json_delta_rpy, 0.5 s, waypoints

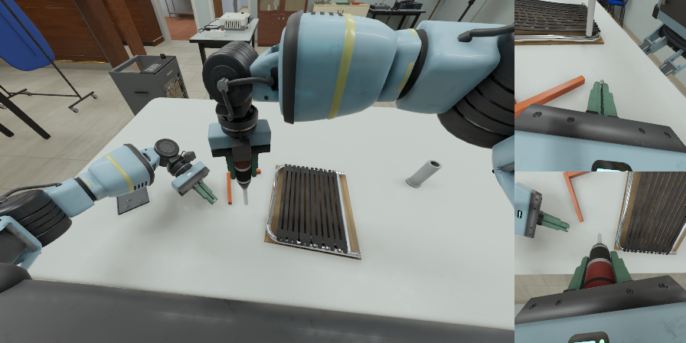R 452 61 221, -4 -1 -100, 22 -98 0, 37. L 475 176 45, -45 -74 -50, -85 52 1, 2. Base. Head 5 50. Camera 198 7 527, 65 5 -76, 8 -100 0

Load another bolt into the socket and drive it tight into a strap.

{"right": {"position": {"x": 0.2, "y": -0.6, "z": 1.1}, "grip": 0.23}, "left": {"position": {"x": -13.2, "y": -95.0, "z": 0.7}, "rotation": {"roll": -1.3, "pitch": 0.2, "yaw": 2.1}, "grip": 0.00}, "base": {"forward": 0.2, "left": -0.1, "turn_left": 0.0}}
